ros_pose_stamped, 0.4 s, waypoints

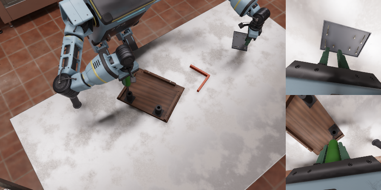R 417 -198 927, -1 0 -100, 0 -100 0, 33. L 542 614 797, 1 0 -100, -62 78 -1, 26. Base. Camera 986 -524 1961, -39 29 -88, 59 81 1
right_pose: {position: {x: 0.4170, y: -0.1976, z: 0.9267}, orientation: {x: -1.000, y: -0.002, z: 0.006, w: 0.002}}
right_gripper: {position: 0.0333}
left_pose: {position: {x: 0.5417, y: 0.6140, z: 0.7968}, orientation: {x: -0.331, y: 0.944, z: -0.002, w: 0.004}}
left_gripper: {position: 0.0259}
base: {forward: 0.0000, left: 0.0000, turn_left: 0.000}

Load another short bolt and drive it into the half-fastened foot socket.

right_pose: {position: {x: 0.4174, y: -0.1976, z: 0.9301}, orientation: {x: -1.000, y: 0.000, z: 0.009, w: 0.003}}
right_gripper: {position: 0.0000}
left_pose: {position: {x: 0.5423, y: 0.6137, z: 0.7969}, orientation: {x: -0.331, y: 0.944, z: -0.002, w: 0.004}}
base: {forward: 0.0002, left: -0.0003, turn_left: 0.000}
